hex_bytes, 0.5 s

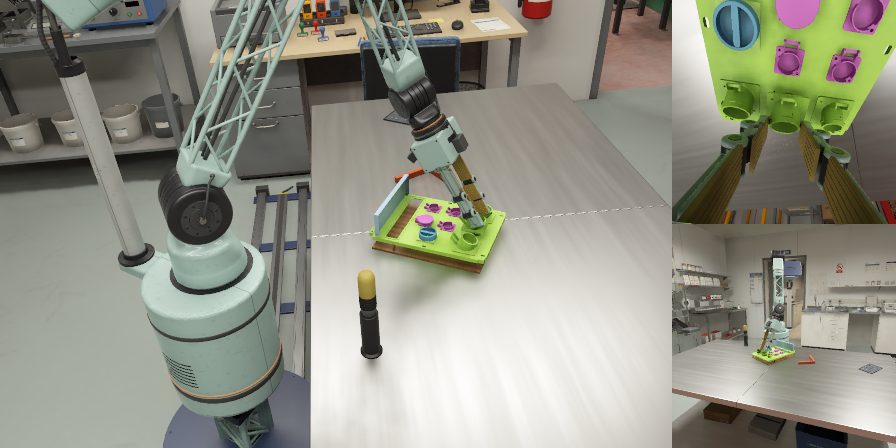R 281 848 1230, 45 87 -22, 45 0 89, 45. Base. Camera 1708, -5 57 82, 100 9 0

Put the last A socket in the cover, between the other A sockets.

83680385C800800800CBE800800800
